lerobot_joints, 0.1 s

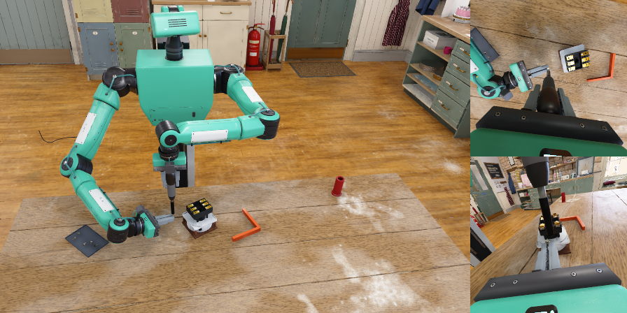R joints 45 27 -56 70 -53 83 -94, 569 -56 106, -43 87 -24, 90 44 0, 3. L joints 90 12 -84 89 -90 96 -103, 572 -44 286, 0 0 -100, 0 100 0, 35. Torso joints 655. Base. Camera 1636 -33 1166, -80 16 -58, 16 99 5
{"right_j1.pos": 45.0, "right_j2.pos": 27.2, "right_j3.pos": -55.5, "right_j4.pos": 69.7, "right_j5.pos": -53.1, "right_j6.pos": 83.1, "right_j7.pos": -94.0, "right_grip.pos": 3, "left_j1.pos": 90.1, "left_j2.pos": 11.7, "left_j3.pos": -83.9, "left_j4.pos": 89.1, "left_j5.pos": -90.4, "left_j6.pos": 95.8, "left_j7.pos": -102.6, "left_grip.pos": 31, "t1.pos": 654.7, "forward.pos": 0.0, "left.pos": 0.0, "turn_left.pos": 0.0}

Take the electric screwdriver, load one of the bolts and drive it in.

{"right_j1.pos": 45.3, "right_j2.pos": 26.8, "right_j3.pos": -55.4, "right_j4.pos": 69.1, "right_j5.pos": -52.9, "right_j6.pos": 83.3, "right_j7.pos": -93.9, "right_grip.pos": 0, "left_j1.pos": 90.2, "left_j2.pos": 11.7, "left_j3.pos": -83.9, "left_j4.pos": 89.1, "left_j5.pos": -90.4, "left_j6.pos": 95.9, "left_j7.pos": -102.6, "left_grip.pos": 23, "t1.pos": 654.8, "forward.pos": 0.0, "left.pos": 0.0, "turn_left.pos": 0.0}
